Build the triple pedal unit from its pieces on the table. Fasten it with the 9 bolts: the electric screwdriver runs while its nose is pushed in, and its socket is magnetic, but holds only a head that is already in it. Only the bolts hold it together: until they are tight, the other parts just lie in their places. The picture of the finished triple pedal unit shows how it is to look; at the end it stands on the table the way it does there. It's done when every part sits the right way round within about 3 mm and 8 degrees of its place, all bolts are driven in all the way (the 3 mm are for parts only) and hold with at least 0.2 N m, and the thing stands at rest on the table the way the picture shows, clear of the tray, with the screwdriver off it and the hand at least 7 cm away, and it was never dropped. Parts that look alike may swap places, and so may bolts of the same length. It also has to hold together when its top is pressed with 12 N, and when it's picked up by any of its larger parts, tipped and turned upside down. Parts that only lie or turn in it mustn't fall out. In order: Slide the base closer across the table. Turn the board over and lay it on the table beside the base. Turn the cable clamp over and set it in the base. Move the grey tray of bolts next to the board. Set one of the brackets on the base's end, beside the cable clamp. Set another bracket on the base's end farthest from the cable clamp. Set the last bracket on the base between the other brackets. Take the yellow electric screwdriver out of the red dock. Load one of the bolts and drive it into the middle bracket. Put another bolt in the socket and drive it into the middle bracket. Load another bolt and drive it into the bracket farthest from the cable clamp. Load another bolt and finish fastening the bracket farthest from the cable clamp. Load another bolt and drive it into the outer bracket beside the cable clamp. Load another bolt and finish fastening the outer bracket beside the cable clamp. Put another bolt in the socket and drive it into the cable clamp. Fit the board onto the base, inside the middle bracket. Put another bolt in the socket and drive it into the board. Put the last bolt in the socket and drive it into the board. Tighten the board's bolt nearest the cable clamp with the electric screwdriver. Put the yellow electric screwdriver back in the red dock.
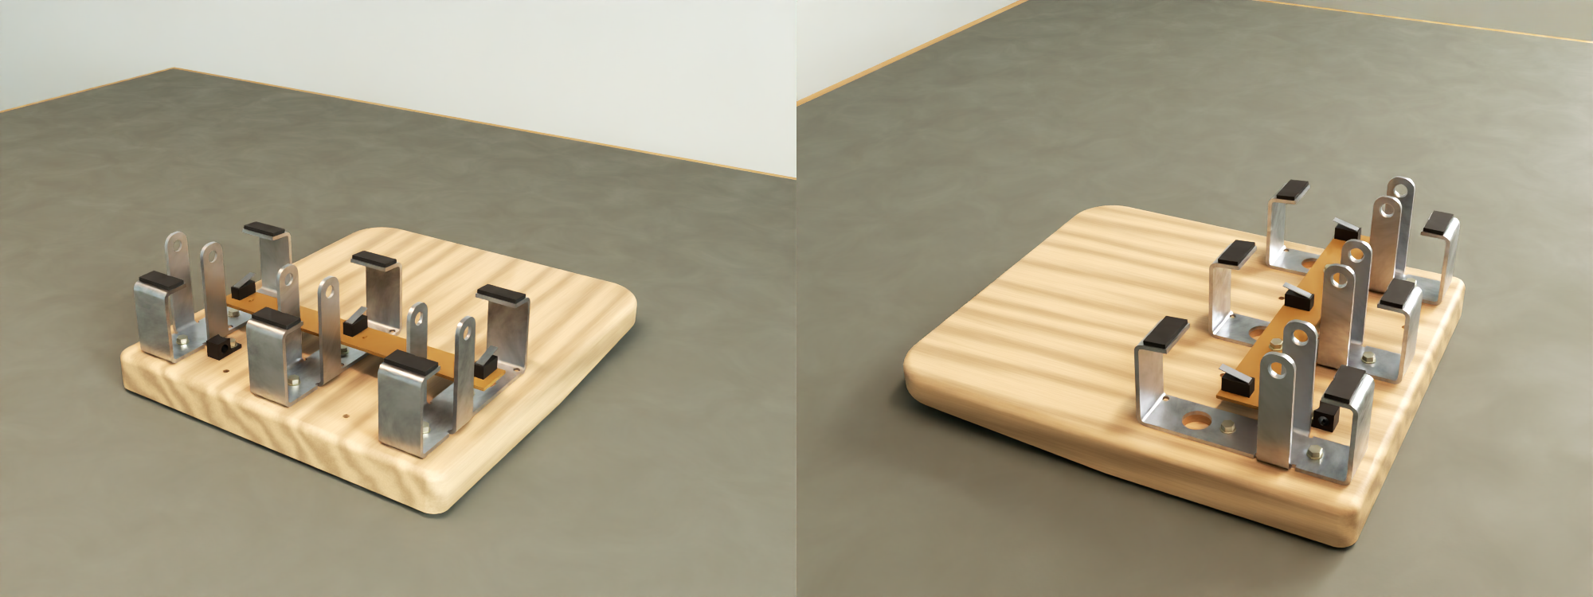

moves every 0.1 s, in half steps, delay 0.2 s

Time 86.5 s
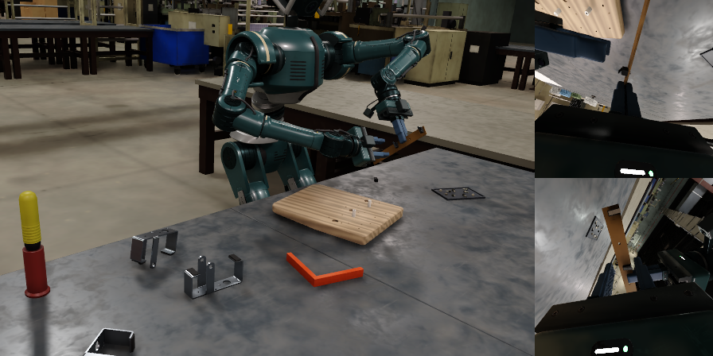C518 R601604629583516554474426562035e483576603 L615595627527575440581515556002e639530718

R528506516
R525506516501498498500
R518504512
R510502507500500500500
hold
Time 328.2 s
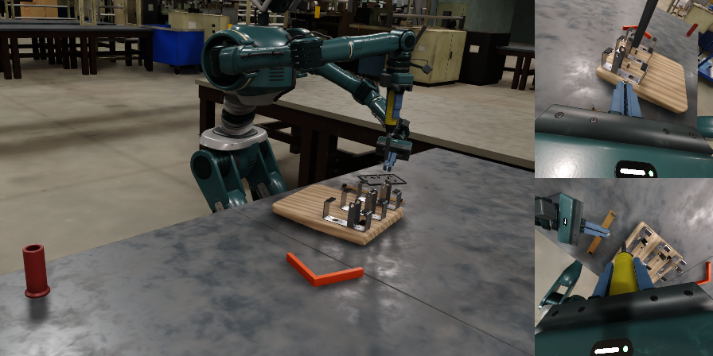C518 R603575626500600501525500403033e535531593 L606620635466536413406494534003e603582752

R505504508 L498494492493500500500
R500504500
hold
hold
hold
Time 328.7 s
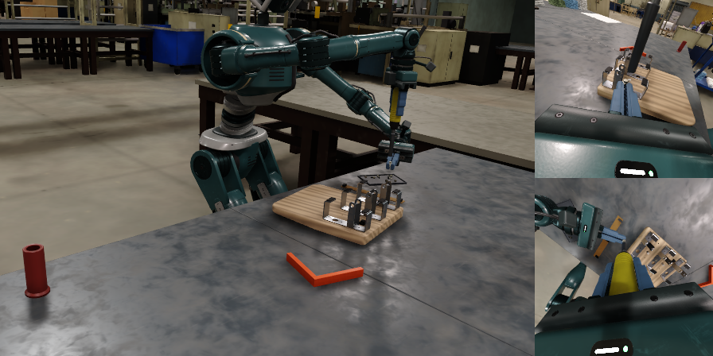C518 R606575631501600501525500403033e538531597 L607617630465522409406499535003e599589748

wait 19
R502500501
R503504502
R503510502
R504516500
R503514499
R503510499 L500498500
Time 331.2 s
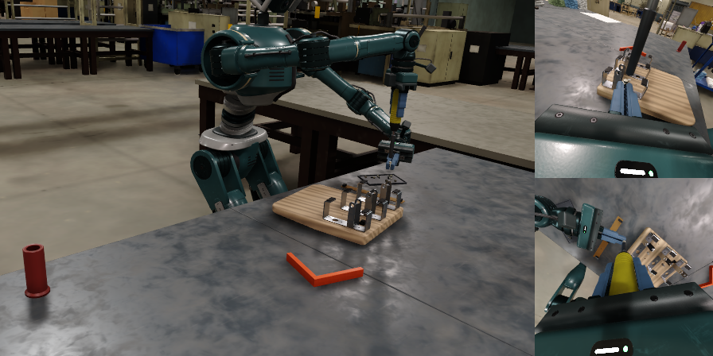C518 R607577631501600500525500403033e539532597 L607617630465522409406499535003e599589748

R503504499
R502502501
R499500502
R497500505
R496500502
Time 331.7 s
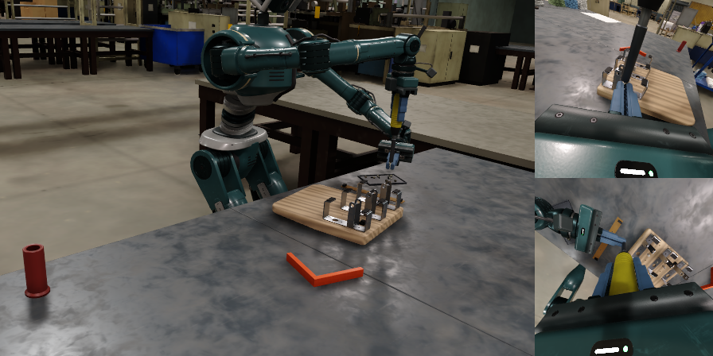C518 R608579631501600501525500403033e539533598 L607617630465522409406499535003e599589748

R494502498
R496502495
R500502496 L500498500
R504504498
R502506504
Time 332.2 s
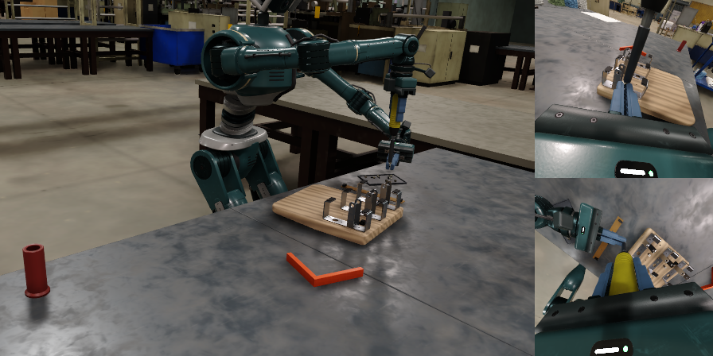C518 R607580631501600501526500403033e538533597 L606617630465523409406499535003e599589748

R500510504
R500512504
hold
R501504503
R499500502
